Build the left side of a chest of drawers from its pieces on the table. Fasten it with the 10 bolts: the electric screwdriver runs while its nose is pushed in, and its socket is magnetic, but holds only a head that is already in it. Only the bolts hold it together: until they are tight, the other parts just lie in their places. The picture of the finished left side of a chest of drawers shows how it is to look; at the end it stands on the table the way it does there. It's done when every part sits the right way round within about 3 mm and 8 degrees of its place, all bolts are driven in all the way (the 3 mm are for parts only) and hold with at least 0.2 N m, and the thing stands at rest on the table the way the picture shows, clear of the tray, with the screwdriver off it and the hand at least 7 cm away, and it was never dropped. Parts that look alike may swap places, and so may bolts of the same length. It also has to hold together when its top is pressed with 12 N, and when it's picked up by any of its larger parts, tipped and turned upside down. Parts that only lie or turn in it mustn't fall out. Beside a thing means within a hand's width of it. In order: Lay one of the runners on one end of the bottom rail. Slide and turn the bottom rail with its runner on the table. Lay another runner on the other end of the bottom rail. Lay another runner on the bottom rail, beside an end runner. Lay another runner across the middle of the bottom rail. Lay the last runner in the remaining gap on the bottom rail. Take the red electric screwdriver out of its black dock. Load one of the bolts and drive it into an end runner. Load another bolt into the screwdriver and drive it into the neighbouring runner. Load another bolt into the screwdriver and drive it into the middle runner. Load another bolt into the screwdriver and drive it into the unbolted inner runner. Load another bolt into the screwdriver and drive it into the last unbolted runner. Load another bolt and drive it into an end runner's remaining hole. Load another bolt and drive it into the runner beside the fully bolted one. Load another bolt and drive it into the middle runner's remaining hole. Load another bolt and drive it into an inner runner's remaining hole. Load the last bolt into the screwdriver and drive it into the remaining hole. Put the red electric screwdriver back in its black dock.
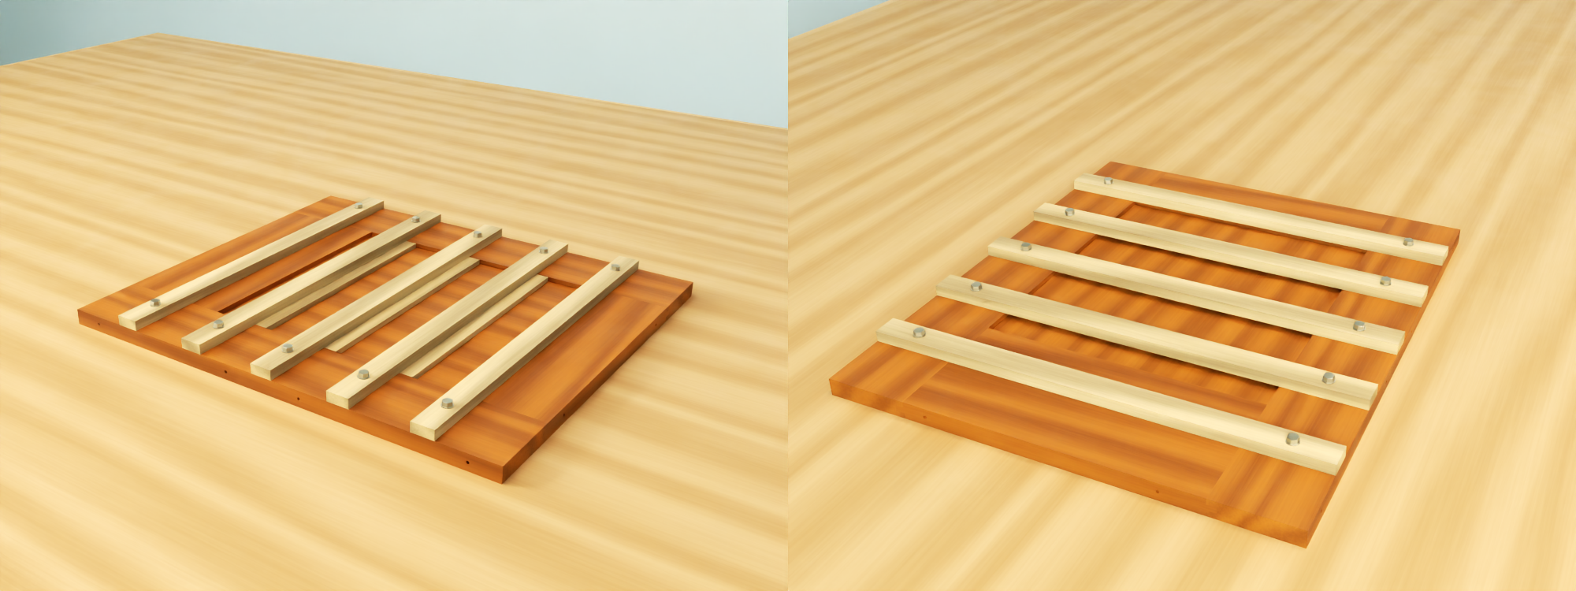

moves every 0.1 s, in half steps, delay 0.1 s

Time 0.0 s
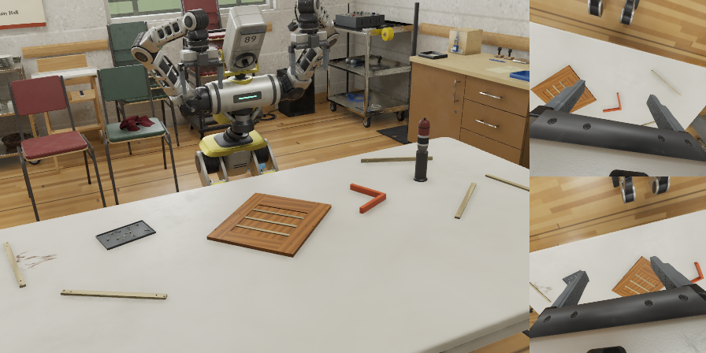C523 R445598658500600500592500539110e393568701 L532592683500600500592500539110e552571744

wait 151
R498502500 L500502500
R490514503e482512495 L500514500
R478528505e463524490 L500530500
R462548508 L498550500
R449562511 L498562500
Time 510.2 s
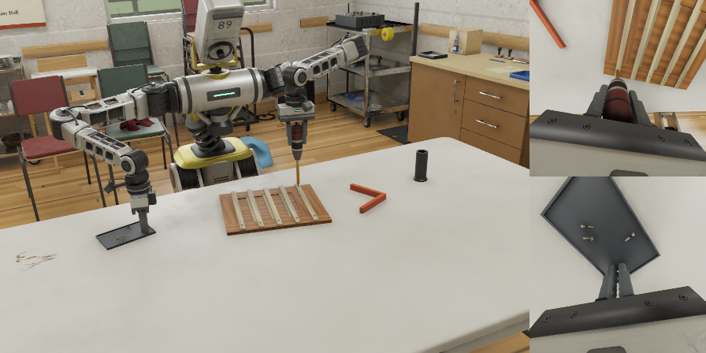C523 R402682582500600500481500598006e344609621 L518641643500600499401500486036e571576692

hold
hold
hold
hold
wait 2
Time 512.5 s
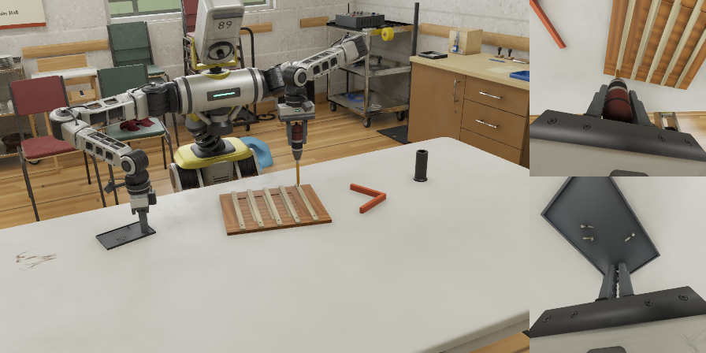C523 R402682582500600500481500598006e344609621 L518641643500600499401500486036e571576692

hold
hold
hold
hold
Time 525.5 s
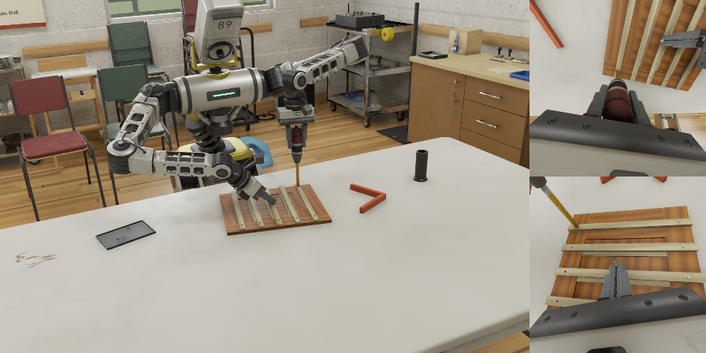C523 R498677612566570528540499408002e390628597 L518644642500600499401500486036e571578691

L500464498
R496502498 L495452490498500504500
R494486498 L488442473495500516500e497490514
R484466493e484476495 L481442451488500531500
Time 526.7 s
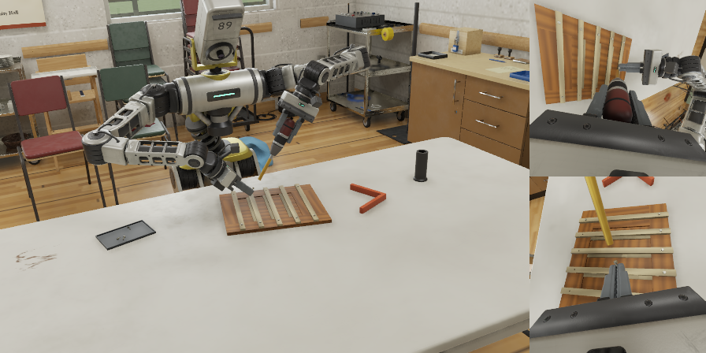C523 R481665604566570528540500408002e374621600 L504628614448583478417445493036e572586686

L492510498
R498500500 L496502502
L498500502500500502500
hold
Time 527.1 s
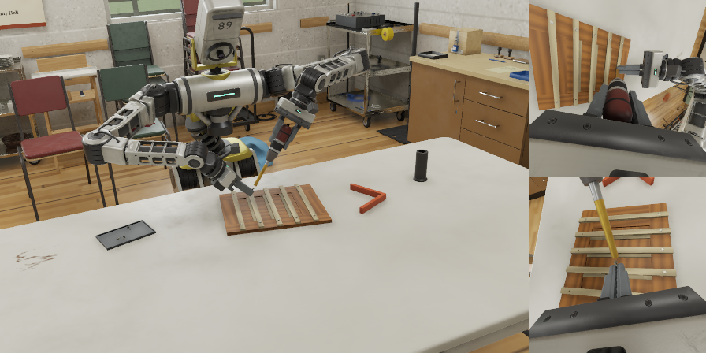C523 R481665604566570528540500408002e373621600 L502631613448582477417445493036e572586685

hold
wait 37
R502496500
R502492500
R502492500
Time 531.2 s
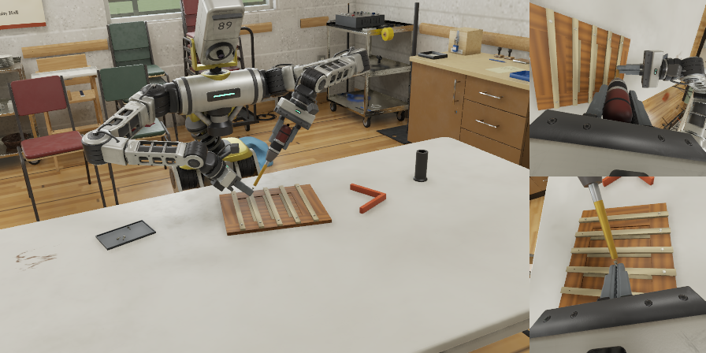C523 R481664604566570528540500408002e374621600 L502631613447582478417445493036e572586685

R502494502
R502494502
R502496502 L500498500502498502500
R504496500 L502498500510484505500
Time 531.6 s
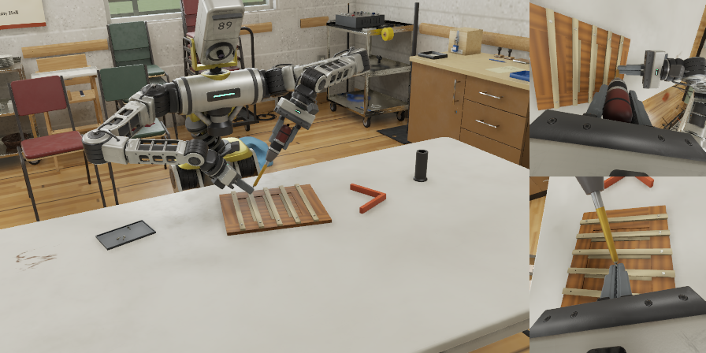C523 R481663605566570528540500408002e374620600 L502631613447582478417445493036e572586685

R504498498 L500500500521468509500e496486504
R502498500 L500500502525460511500
R500498504 L500500502527460510500
R500496504 L500500500527460510500
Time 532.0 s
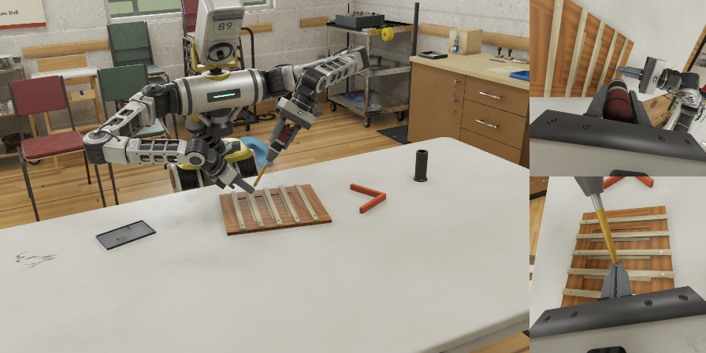C523 R482663605565570528540500408002e374621599 L502631613447582477426442465036e571584686

R498496502 L500500500527458510500
R500494500 L500500500527458510500
R502496500 L502502500527458510500
R504498500 L502502500527460510500
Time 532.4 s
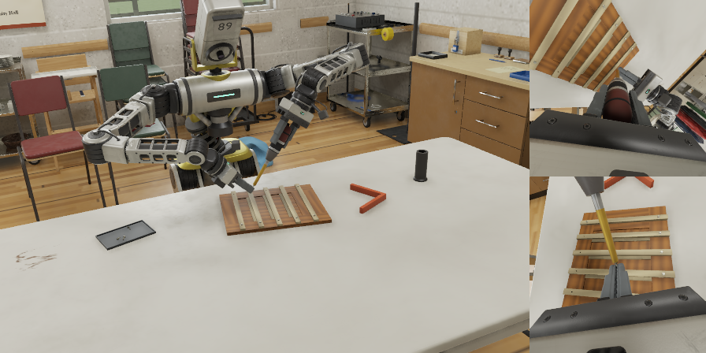C523 R482663605565571528540500408002e374620599 L502631613446581477451448430036e571582687

L500502500527460508500
L498502502527460508500
R500498500502500498500 L498502502527458510500e494480502
L500500502527458510500
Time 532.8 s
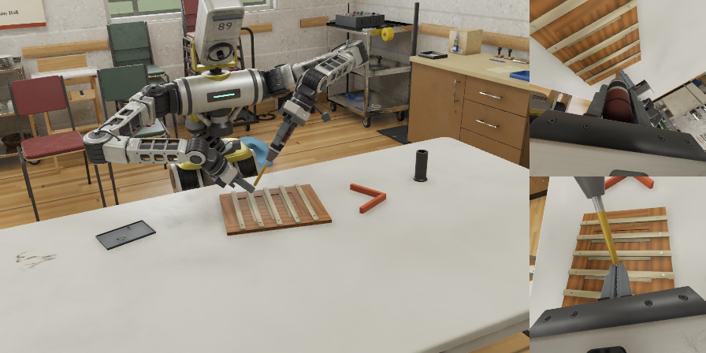C523 R482663605565570528540500408001e374621599 L502631613447581477476459412036e570579687

L500500500527460510500
L500500500527460510500
L500500502527460510500
L498498502527460510500
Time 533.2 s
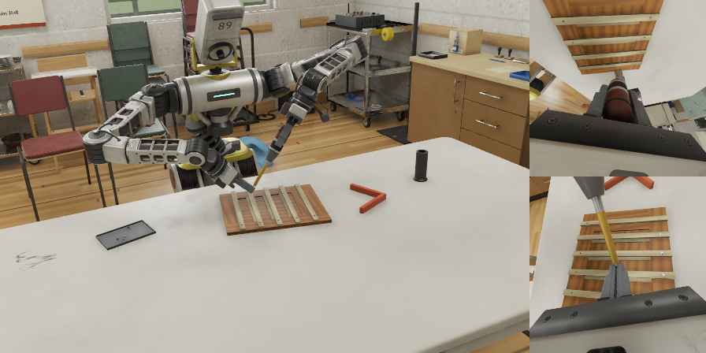C523 R482663605566570529540500408001e374620599 L503631614447581477508478403036e569576688

L500500502529460510500
L500500502529460510500
L500500502527460510500
L498498502516476505500
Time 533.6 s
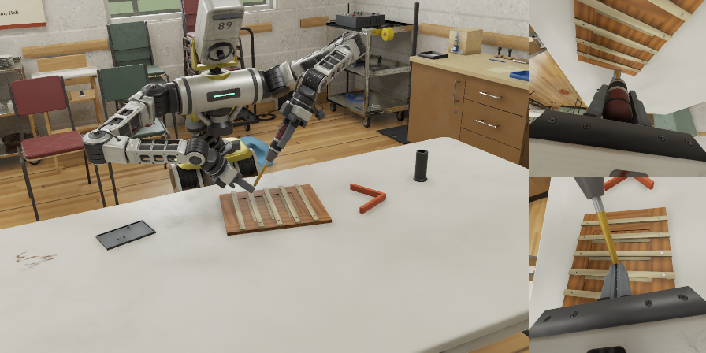C523 R482663605566570529540500408001e374620599 L502631614447581476539499408036e567573688

L498498502506492502500
L500500500
hold
hold
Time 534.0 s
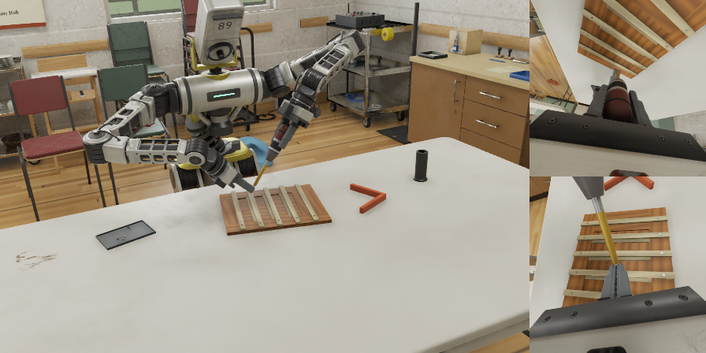C523 R482663605566570528540500408001e374620599 L502631614447581476546504411036e567572688

hold
L500498502
hold
hold
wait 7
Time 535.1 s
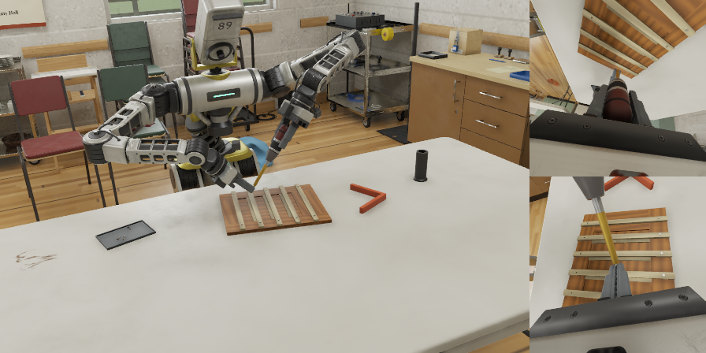C523 R482662605566570529540500408001e374620599 L502631614447581476546504411036e567572688

hold
hold
hold
hold
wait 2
